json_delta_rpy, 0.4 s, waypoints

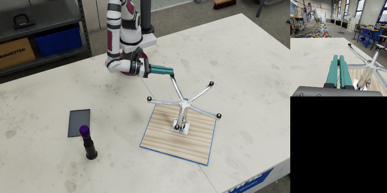R 333 38 223, 37 90 -21, 93 -38 2, 5. Camera 1041 -421 1014, -59 28 -75, 43 90 0

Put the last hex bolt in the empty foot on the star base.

{"arm": {"position": {"x": 0.5, "y": 2.7, "z": -1.2}, "rotation": {"roll": -0.3, "pitch": -0.1, "yaw": -0.1}, "grip": 0.00}}
